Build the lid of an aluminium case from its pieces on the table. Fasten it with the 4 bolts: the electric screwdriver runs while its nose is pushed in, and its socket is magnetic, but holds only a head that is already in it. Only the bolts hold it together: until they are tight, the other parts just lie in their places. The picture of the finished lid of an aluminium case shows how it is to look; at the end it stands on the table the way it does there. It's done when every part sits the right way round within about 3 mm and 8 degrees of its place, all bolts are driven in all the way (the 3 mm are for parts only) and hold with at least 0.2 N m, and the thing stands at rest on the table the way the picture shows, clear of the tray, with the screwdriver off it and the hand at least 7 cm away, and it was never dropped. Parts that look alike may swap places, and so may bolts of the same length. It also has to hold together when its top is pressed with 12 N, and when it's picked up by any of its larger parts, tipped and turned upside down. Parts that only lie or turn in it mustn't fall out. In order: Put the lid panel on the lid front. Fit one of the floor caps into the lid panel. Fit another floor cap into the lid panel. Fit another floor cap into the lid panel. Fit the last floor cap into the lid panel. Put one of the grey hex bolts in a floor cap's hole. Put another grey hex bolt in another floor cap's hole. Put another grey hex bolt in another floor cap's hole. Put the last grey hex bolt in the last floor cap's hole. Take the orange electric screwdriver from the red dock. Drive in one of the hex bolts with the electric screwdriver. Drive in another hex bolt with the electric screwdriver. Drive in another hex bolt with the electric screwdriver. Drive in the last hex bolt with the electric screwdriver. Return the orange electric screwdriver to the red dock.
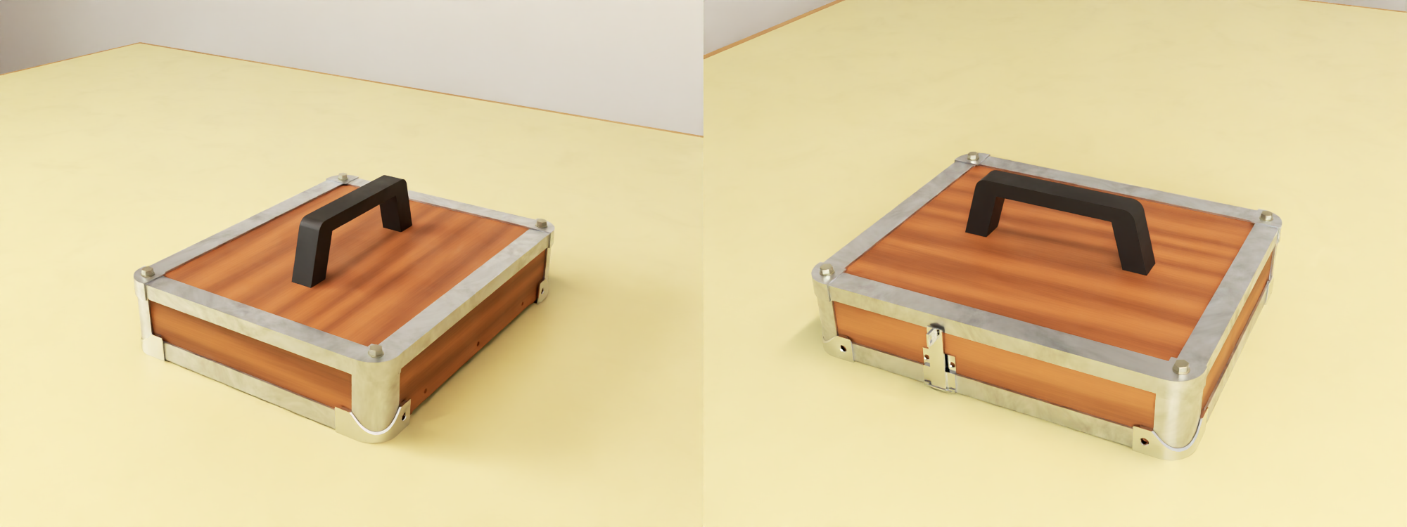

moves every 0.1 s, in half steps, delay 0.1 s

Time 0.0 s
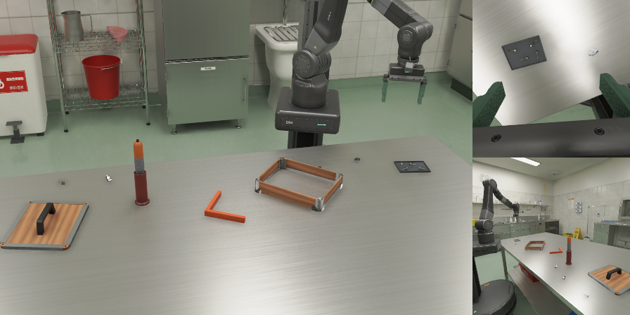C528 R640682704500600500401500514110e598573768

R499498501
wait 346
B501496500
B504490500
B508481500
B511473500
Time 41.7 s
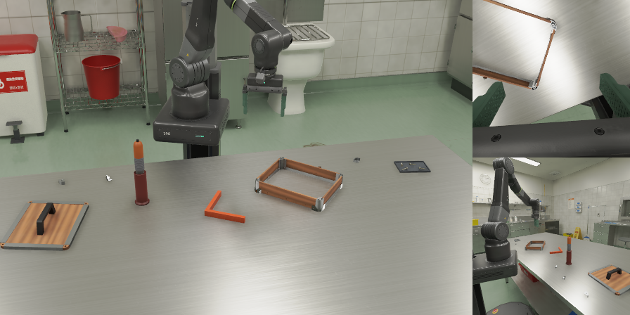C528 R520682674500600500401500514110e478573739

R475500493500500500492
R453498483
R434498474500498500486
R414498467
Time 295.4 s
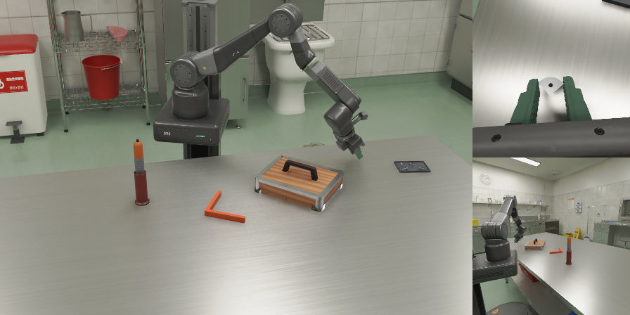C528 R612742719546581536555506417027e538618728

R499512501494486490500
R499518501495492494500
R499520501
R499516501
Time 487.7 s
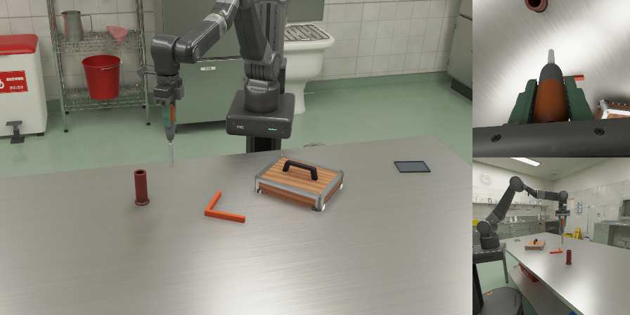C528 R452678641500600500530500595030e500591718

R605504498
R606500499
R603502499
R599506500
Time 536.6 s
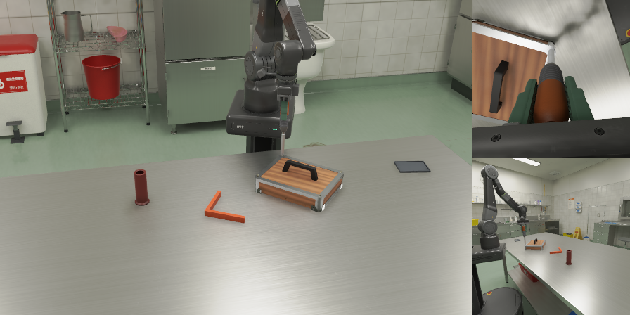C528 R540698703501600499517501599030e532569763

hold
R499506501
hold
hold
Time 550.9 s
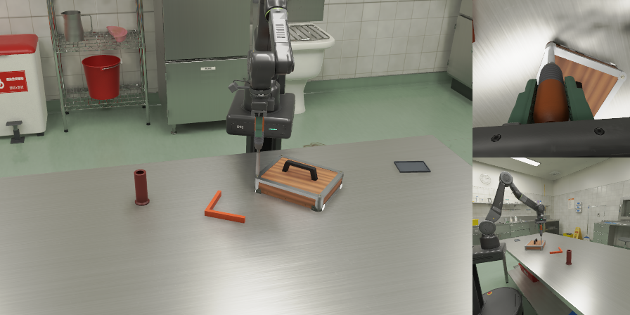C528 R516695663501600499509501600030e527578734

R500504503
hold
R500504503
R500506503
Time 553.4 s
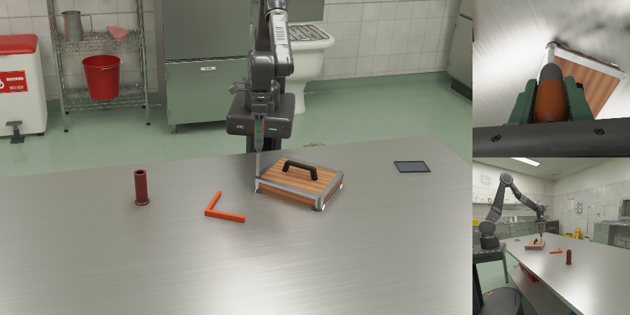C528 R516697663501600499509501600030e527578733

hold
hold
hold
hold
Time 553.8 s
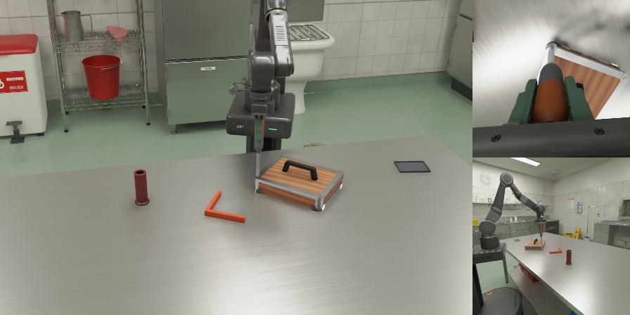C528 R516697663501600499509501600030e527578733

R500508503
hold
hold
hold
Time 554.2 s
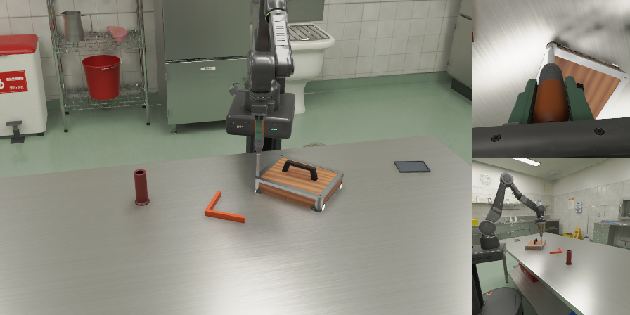C528 R516698663501600499509501600030e527578733

hold
hold
hold
hold
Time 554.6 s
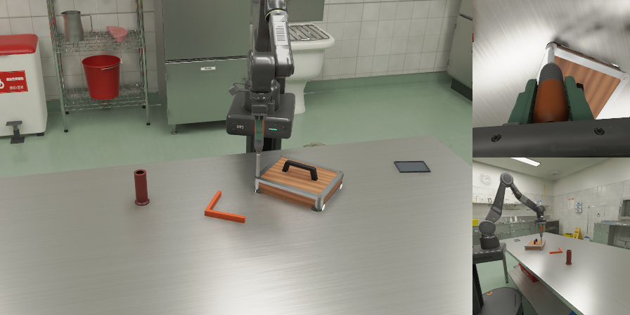C528 R516698663501600499509501600030e527578733

R498508504
hold
R500506503
hold
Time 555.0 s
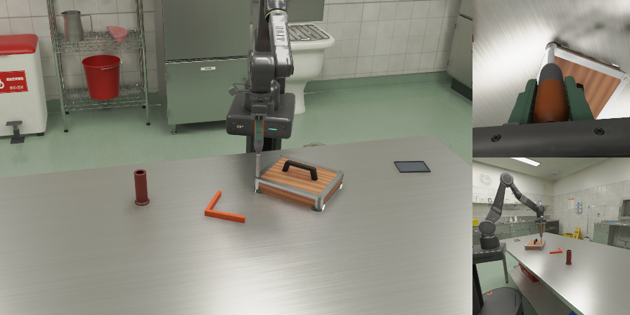C528 R516698663501600499509501600030e527578733

hold
hold
hold
hold
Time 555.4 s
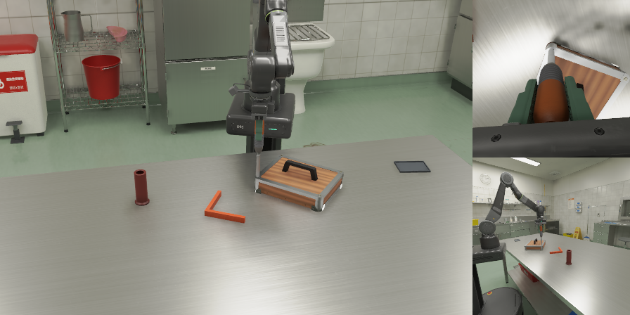C528 R516698663501600499509501600030e527578733

R498508504
hold
hold
hold
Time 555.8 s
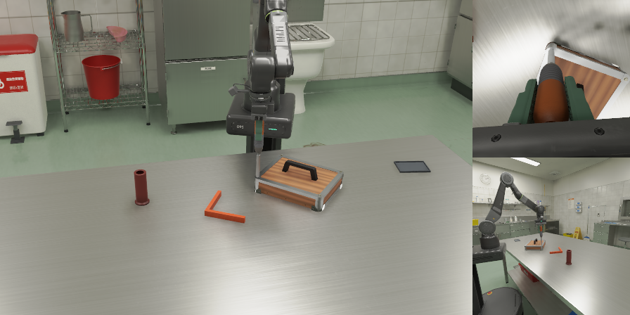C528 R516698663501600499509501600030e527578733

hold
R500506503
hold
hold
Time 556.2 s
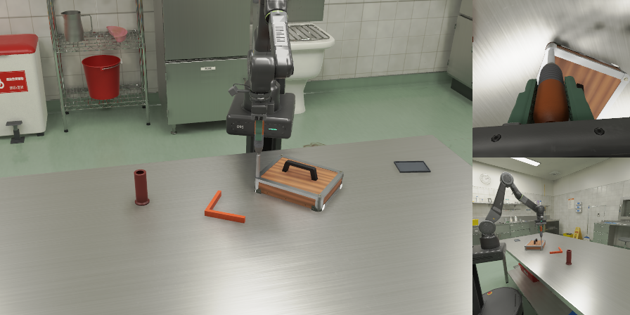C528 R516698663501600499509501600030e527578733

hold
hold
hold
hold
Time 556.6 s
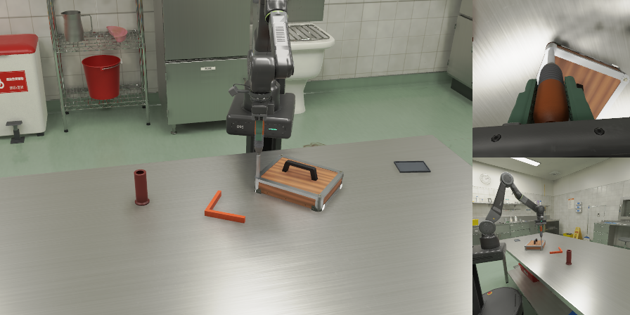C528 R517698663501600499509501600030e527579733

R498508504
hold
hold
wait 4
R500508503
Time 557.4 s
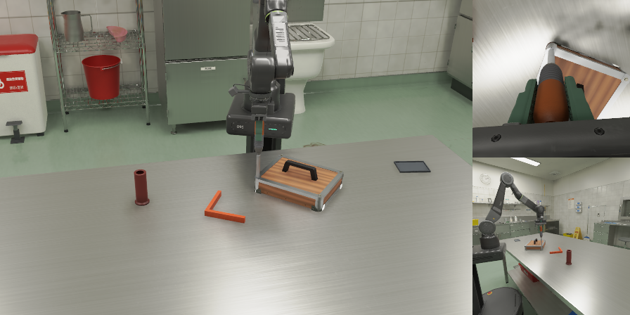C528 R516699663501600499509501600030e527579733

hold
hold
hold
hold
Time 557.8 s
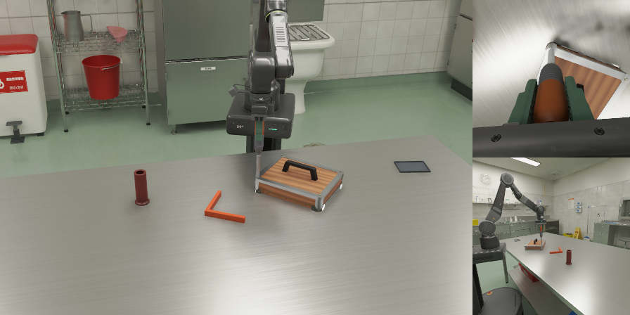C528 R517699663501600499509501600030e527579732

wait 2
R498506504
R498500504501496499500
R498492504501490499500
R498492504501486501500
R498494504501488501500
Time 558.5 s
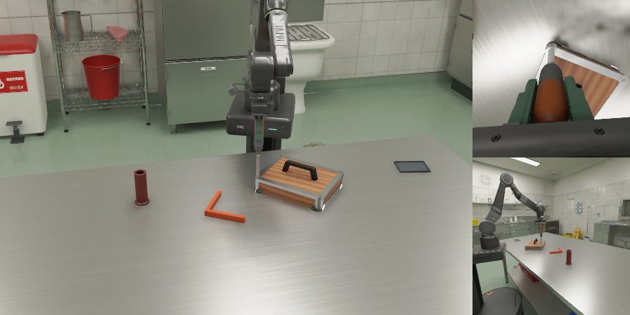C528 R516698664501600499505501600030e527578733

R500492503501500501500
R499492501500512500500
R500492500500508500500
R500492500500496500500
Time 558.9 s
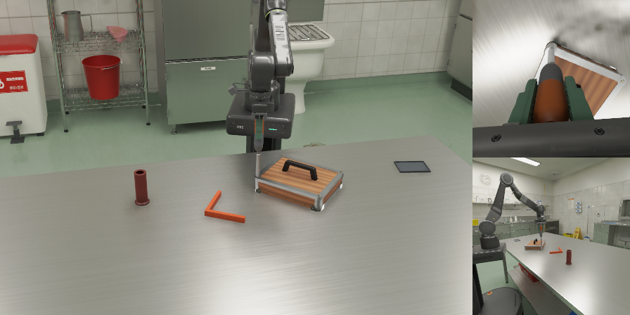C528 R516697664501600500506500600030e527578733

R499494501499492501500
R500496503
hold
hold
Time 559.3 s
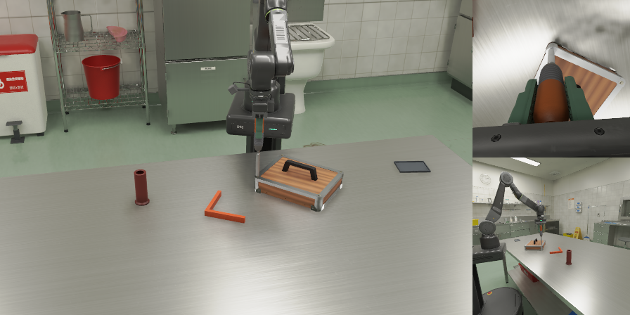C528 R516696663500600499503501600030e527578734

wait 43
R500494503
R500488503
R493480501
R482474498
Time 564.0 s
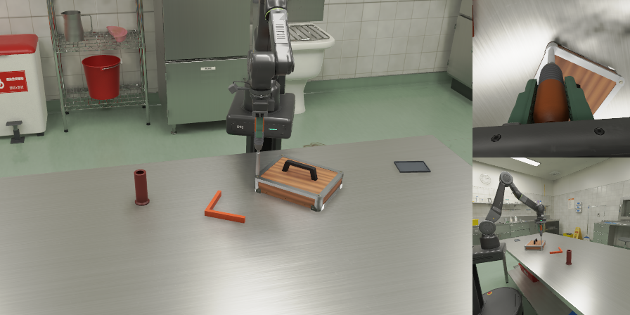C528 R516695663500600499503501600030e527577735

R465472494501500499500
R447476488
R429478486
R415478482
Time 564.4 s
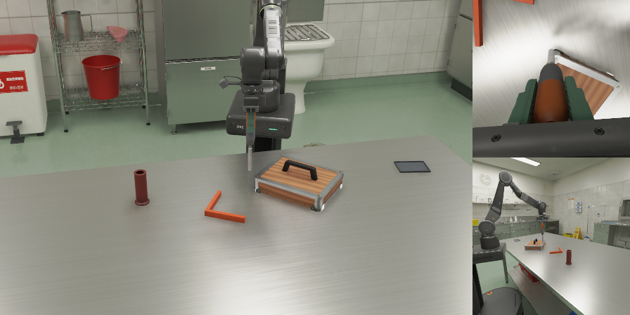C528 R505690661501600500503500600030e523578734

R408478481
R402480480
R403482482
R405484483
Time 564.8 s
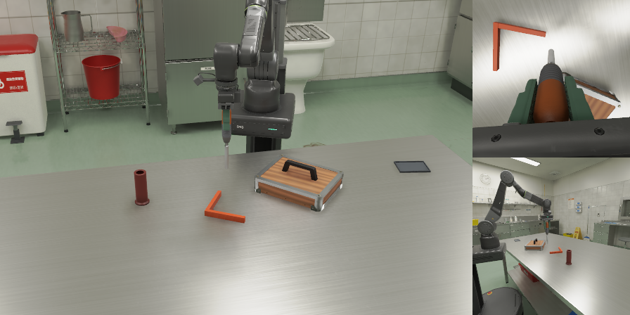C528 R485686657502600500503500600030e514580730

R403484485
R400482484
R400482482
R401482479
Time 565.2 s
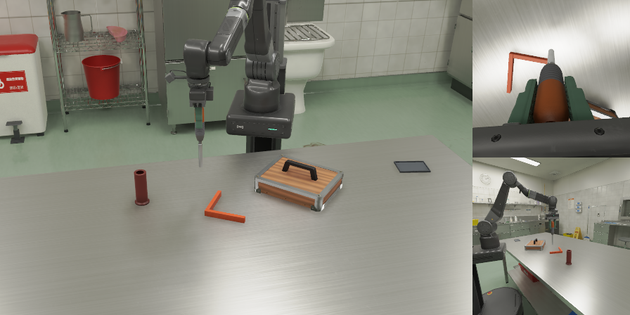C528 R464683653501600500502500600030e505584725

R403484479
R409484479
R410484481
R409484482
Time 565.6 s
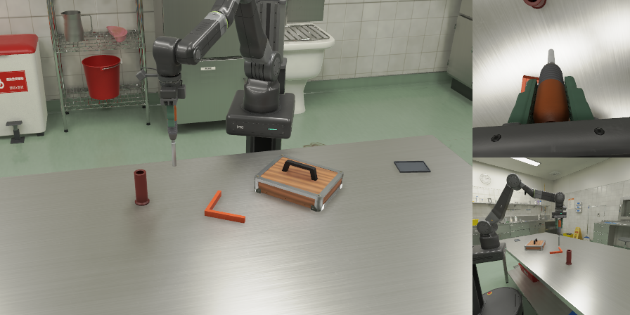C528 R446680649501600500502500600030e497589721

R412488482500500500500
R419490481
R436498485
R452506492
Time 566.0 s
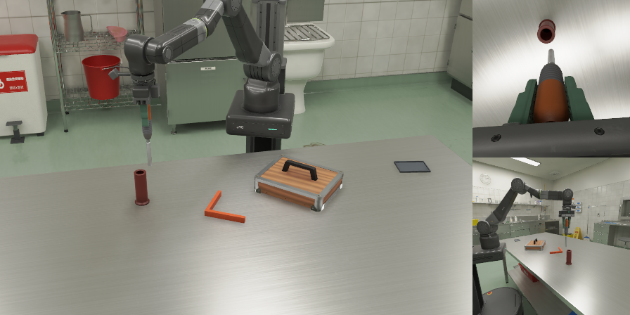C528 R427678644502600500502500600030e486599714

R472508496
R487506498
R499502501
R501498501
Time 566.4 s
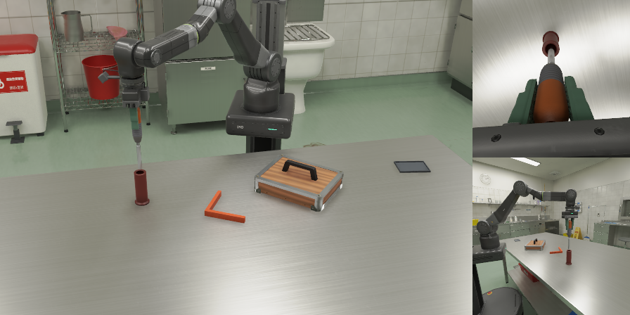C528 R421681643502600500502500600030e481604711

hold
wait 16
R503498503
R503500503
R501502501
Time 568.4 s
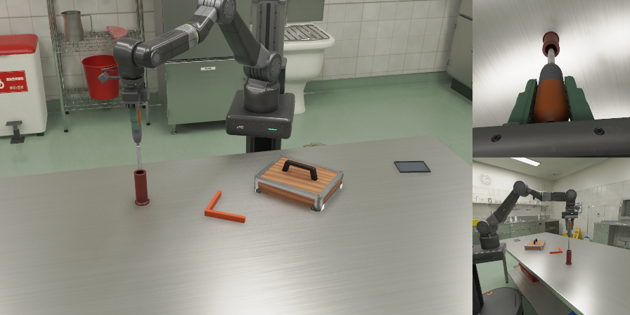C528 R421681643501600500502500600030e481604711

R504508502
R504518502
R504528502
R504540502
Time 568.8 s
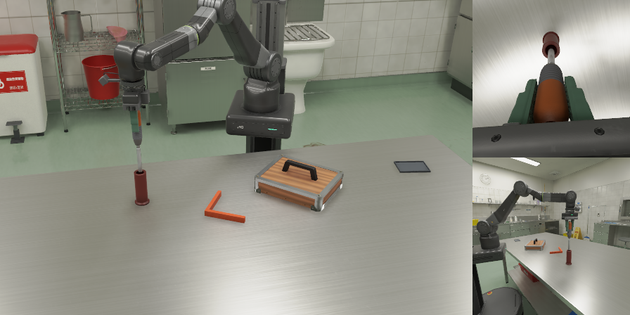C528 R421684643501600500502500600030e481605711

R504550502
R504558504
R503562503
R504558502
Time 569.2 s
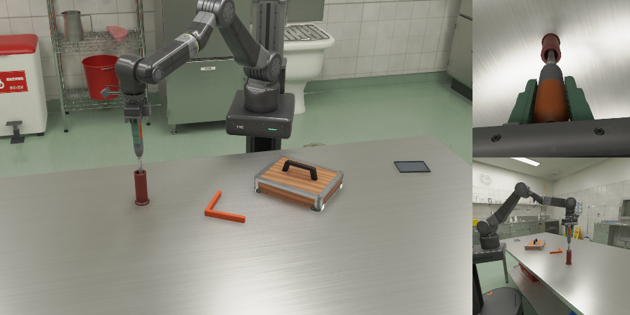C528 R422696643502600500502500600030e480608709

R505550503
R505538503
R501524501
R501516501
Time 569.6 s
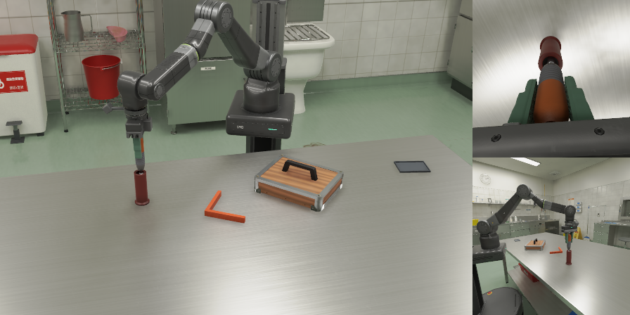C528 R422707643501600500502500600030e479611706

R499510501
R500506503
R501502501
R501500501
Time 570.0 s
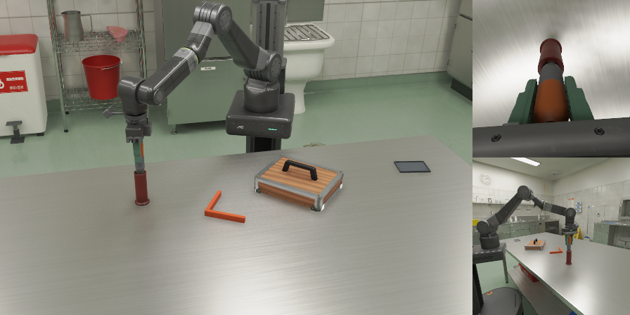C528 R421710643501600500502500600030e478612706

R501500501
hold
hold
hold
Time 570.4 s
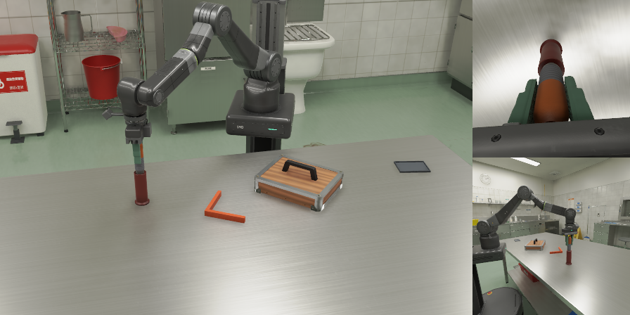C528 R421710643501600500502500600030e478613706

hold
hold
R503498503500500500522
hold
R504498502
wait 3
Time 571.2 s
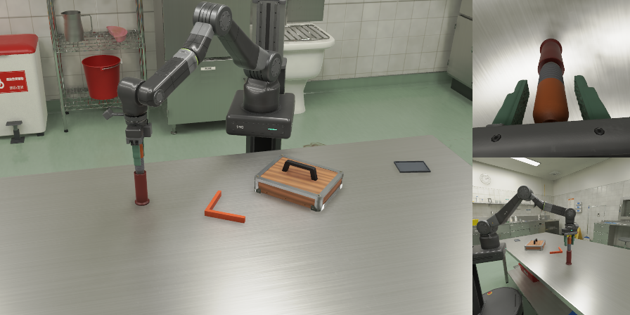C528 R421710643501600500502500600052e478613706

hold
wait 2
R501496501
R500492500
R500480500
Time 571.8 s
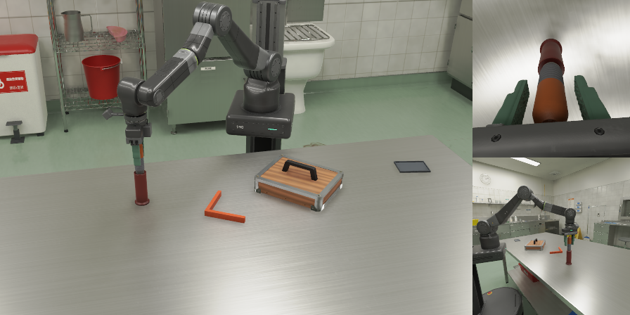C528 R421710643501600500502500600052e478613706

R501468501
R501454501
R501444501
R501438501
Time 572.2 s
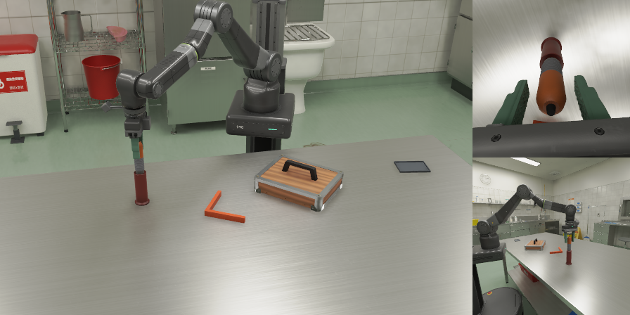C528 R421701643501600500502500600052e479610708

R504434504
R503438503
R500444500
R500462500
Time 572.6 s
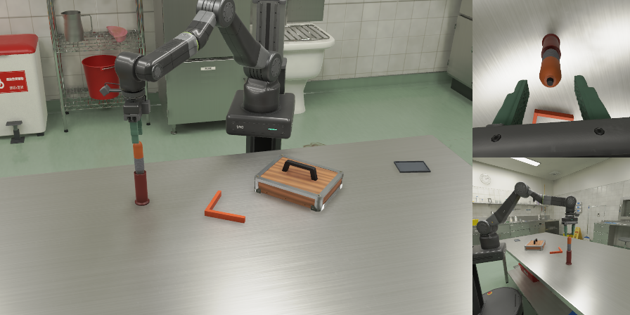C528 R421689643501600500502500600052e480606710

R503478500
R504488502
hold
hold
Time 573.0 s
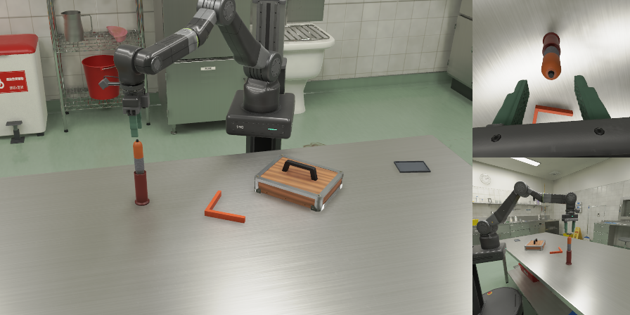C528 R421685643501600500502500600052e481605711

hold
hold
hold
hold
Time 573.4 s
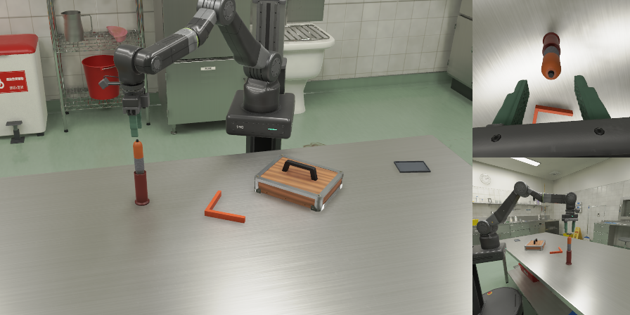C528 R421685643501600500502500600052e481605711

hold
hold
hold
hold
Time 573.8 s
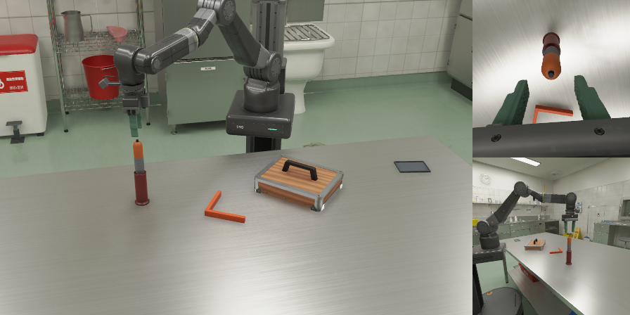C528 R421685643501600500502500600052e481605711

done
